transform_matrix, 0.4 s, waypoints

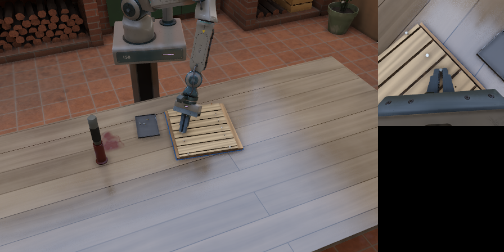R 543 162 36, 41 -26 -87, -54 -84 0, 6. Base. Camera 1711 56 1097, -74 8 -66, 12 99 0
matrix: 0.737 -0.535 0.413 0.543 -0.466 -0.845 -0.264 0.162 0.490 0.002 -0.872 0.036; gripper: 0.006
base: 0.000 0.000 0.000

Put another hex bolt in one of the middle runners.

matrix: 0.737 -0.535 0.413 0.541 -0.466 -0.845 -0.263 0.163 0.490 0.002 -0.872 0.035; gripper: 0.003
